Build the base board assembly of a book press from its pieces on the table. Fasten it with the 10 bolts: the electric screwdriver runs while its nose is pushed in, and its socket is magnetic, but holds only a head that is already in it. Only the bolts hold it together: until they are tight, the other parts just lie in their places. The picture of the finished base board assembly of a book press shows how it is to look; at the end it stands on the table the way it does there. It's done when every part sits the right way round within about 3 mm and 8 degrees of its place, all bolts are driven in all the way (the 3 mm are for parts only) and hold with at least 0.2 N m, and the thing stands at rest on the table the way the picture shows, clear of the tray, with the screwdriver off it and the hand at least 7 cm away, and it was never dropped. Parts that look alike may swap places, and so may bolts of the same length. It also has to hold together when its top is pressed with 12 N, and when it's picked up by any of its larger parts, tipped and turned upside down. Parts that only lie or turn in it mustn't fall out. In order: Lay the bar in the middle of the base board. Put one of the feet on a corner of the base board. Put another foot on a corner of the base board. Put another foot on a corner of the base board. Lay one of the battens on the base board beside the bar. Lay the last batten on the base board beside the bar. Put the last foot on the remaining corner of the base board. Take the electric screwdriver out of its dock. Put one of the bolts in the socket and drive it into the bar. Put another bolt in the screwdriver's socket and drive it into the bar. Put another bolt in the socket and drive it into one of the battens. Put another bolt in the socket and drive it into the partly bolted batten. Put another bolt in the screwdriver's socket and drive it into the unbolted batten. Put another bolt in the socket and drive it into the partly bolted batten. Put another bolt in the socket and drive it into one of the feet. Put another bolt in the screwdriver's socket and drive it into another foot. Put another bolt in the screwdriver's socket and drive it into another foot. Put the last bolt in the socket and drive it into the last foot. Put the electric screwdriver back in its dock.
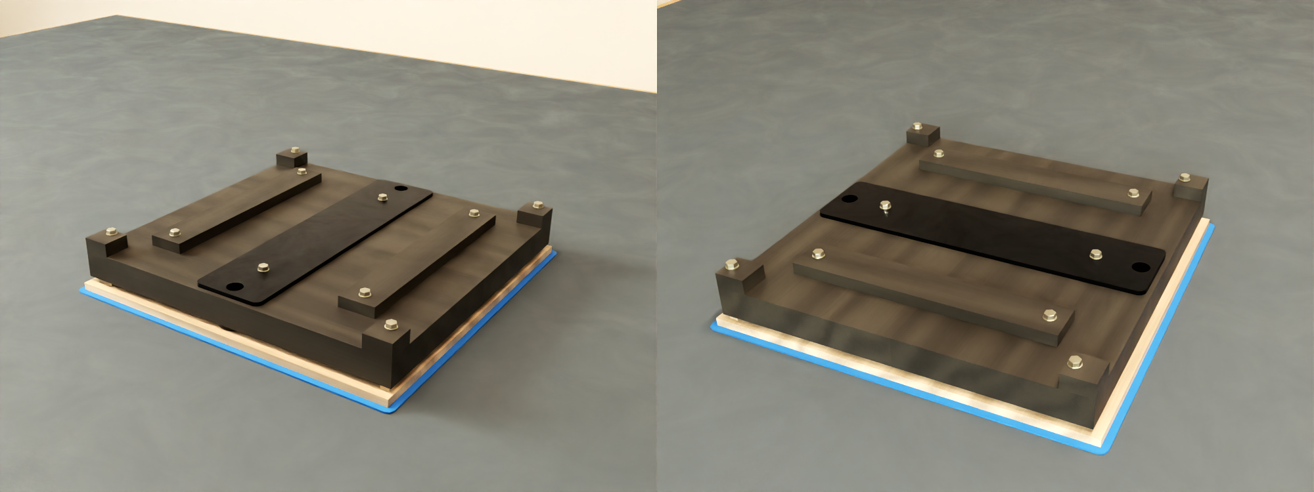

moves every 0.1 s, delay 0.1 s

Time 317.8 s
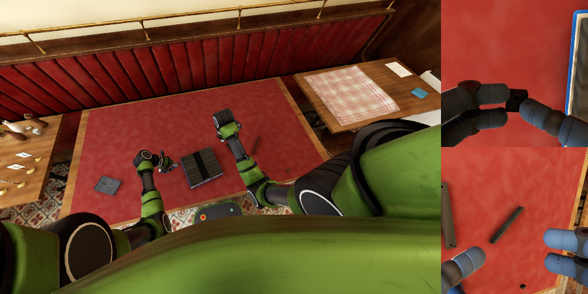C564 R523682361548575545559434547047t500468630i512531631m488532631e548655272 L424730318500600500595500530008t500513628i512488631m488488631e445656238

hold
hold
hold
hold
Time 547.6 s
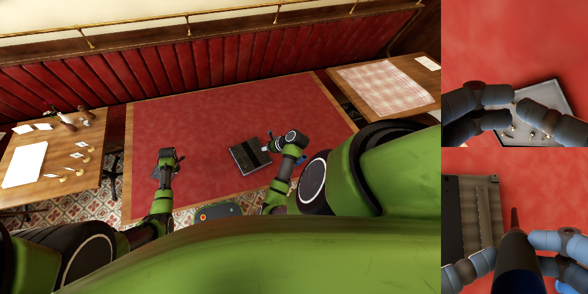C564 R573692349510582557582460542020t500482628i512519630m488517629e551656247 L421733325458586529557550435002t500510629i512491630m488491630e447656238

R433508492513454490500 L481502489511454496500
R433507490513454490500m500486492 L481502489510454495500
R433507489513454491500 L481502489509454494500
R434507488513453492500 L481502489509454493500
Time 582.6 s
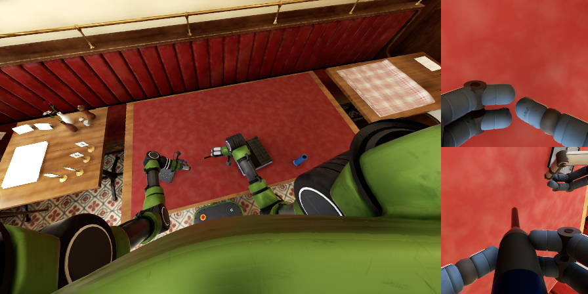C564 R498704336435575509424436488019t500482628i512519630m488516629e559656249 L445732326537588531584483449001t500510630i512491630m488491631e442655244

R558493536497495476500 L446505475491513528500
R559494537498495476500 L446506475491513528500
R559494537498495476500 L447506476491512528500
R559494537498495476500 L452505477491512526500
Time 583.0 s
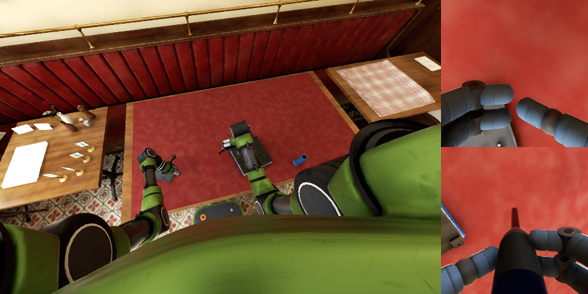C564 R518702348458591504410459484019t500482628i512519630m488517629e553656262 L426734317510598518578503437003t500510630i512491630m488491631e442655243

R559494538498495476500 L459504481493510522500
R559495538498495475500 L470503485494507517500
R559496538498495475500
R553499534498495477500
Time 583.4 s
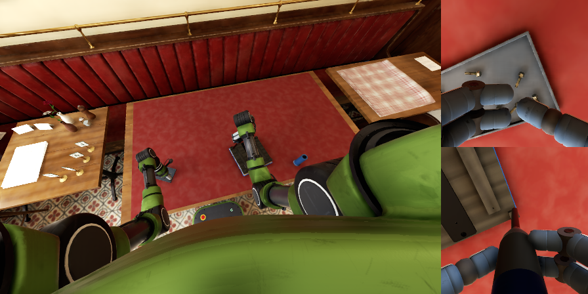C564 R534702359478598500404479480019t500482628i512519630m488517629e551655271 L416736312493599511571513431003t500510630i512491630m488491631e442655243

R542504527499496481500
R528507518499497486500
R516506509
hold
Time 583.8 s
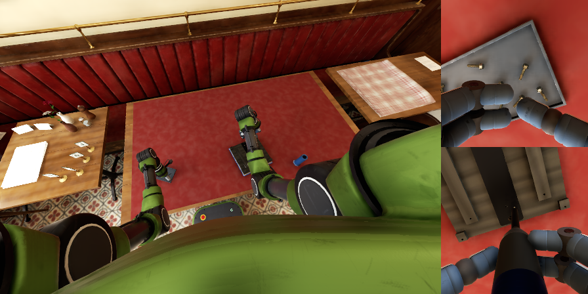C564 R547703367497600498403497476019t500482628i512519630m488517629e550653279 L414736312490599510570514430003t500510630i512491630m488491631e442655242

hold
hold
hold
hold
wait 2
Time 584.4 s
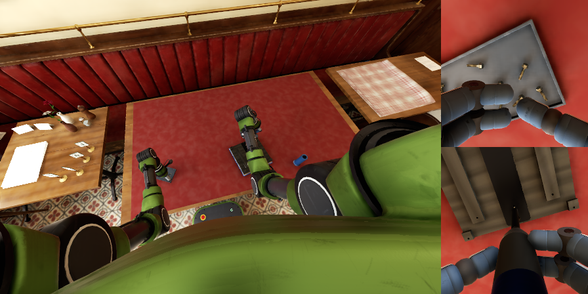C564 R548704368500600498403499476019t500482628i512519630m488517629e550653280 L414736312490599510570514430003t500510630i512491630m488491631e442655242

hold
hold
hold
hold
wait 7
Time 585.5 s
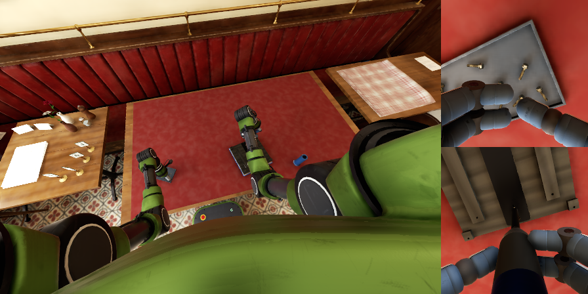C564 R548704368500600498403499476019t500482628i512519630m488517629e550653280 L414736312490599510570514430003t500510630i512491630m488491631e442655242

hold
hold
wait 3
Rt500518488m500487493
R501500498
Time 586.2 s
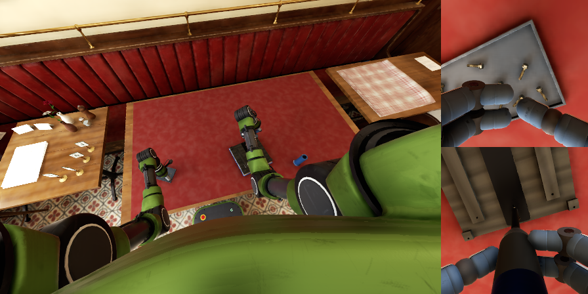C564 R548704368500600498403499476019t500482628i512519630m488517629e550653280 L414736312490599510570514430003t500510630i512491630m488491631e442655242

R502501498
R502502497
R501503498
R501503498
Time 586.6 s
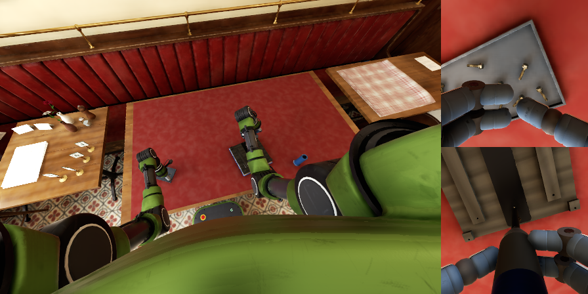C564 R549705368500600498403499476019t500482628i512519630m488517629e550653280 L414736312490599510570514430003t500510630i512491630m488491631e442655242

R500503499
R500503499
R500503499
R500502499
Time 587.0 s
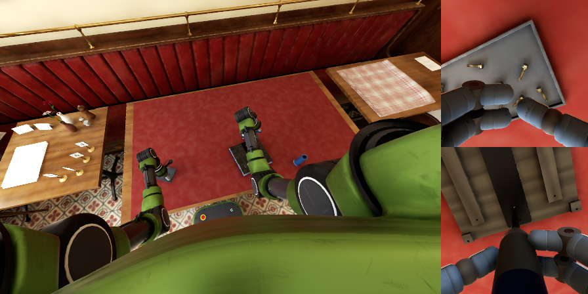C564 R549706368500600498403499476019t500482628i512519630m488517629e550653280 L414736312490599510570514430003t500510630i512491630m488491631e442655242

hold
R500500499
hold
hold
hold
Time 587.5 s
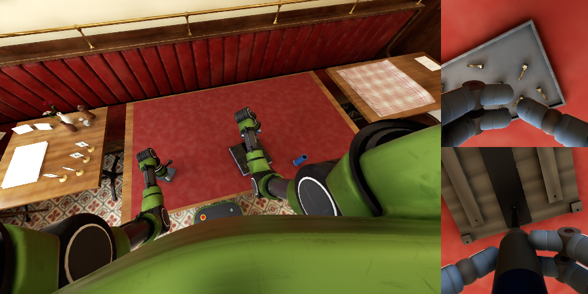C564 R549707368500600498403499476019t500482628i512519630m488517629e550653280 L414736312490599510570514430003t500510630i512491630m488491631e442655242

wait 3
R500500499
R500502499
R500505499
R500507499
R500507499t500516490i500486493m500489494
R500507499t500513493i500489495m500492496
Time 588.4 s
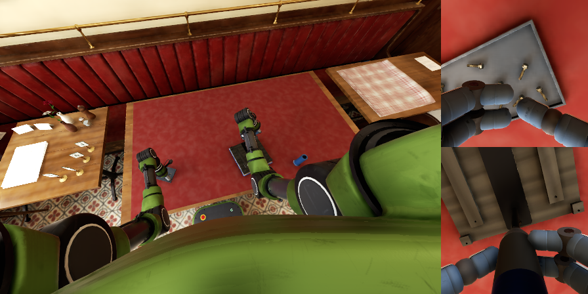C564 R549708368500600498403499476019t500482628i512519630m488517629e550653280 L414736312490599510570514430003t500510630i512491630m488491631e442655242

R501509498t500511494i500490496m500493497
R501509499t500509495i500491496m500495497
R501508499t500509496i500492497m500495498
R501508499t500508496
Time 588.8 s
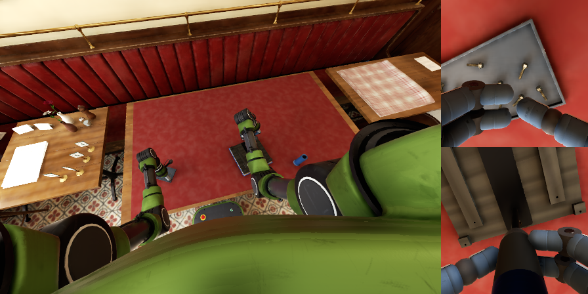C564 R549710368500600498403499476020t500482628i512519630m488517629e550653281 L415736312490599510570514430003t500510630i512491630m488491631e442655243

R500509498i500492497
R500510498
Rt500509496
R501510498
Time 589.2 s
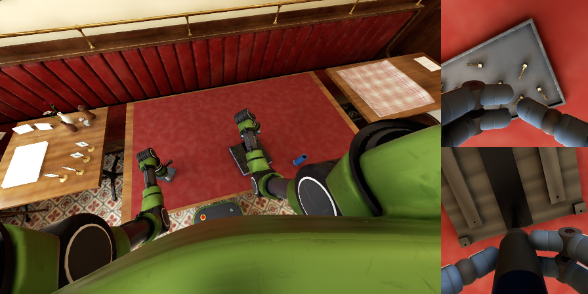C564 R549710369500600498403499476020t500482628i512519630m488517629e550653281 L415736312490599510570514430003t500510630i512491630m488491631e442655244

Ri500491497
R501511498t500510495m500494498
hold
hold
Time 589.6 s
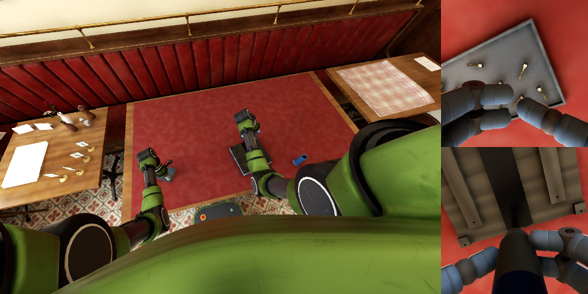C564 R549710369500600498403500476020t500482628i512519630m488517629e550653282 L415736312490599510570514430003t500510630i512491630m488491631e442655244

hold
hold
Rt500514492i500488495m500491496
Rt500518488i500484492m500487494
